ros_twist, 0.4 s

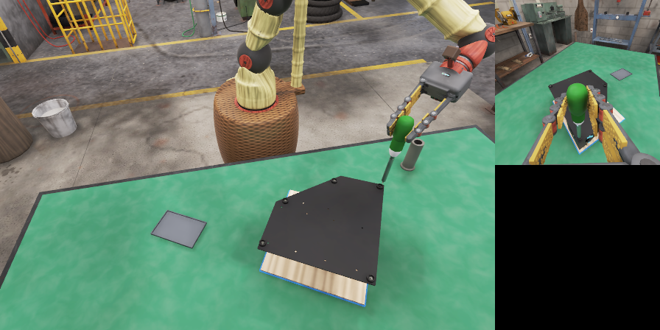R 592 241 330, 40 -79 -47, -89 -45 1, 35. Base. Camera 1067 -198 776, -71 10 -70, 20 98 -6

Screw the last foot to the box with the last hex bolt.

twist: {linear: {x: -0.003, y: -0.001, z: -0.006}, angular: {x: 0.00, y: 0.00, z: 0.00}}
gripper: {position: 0.026}
cmd_vel: {linear: {x: 0.000, y: 0.000}, angular: {z: 0.000}}
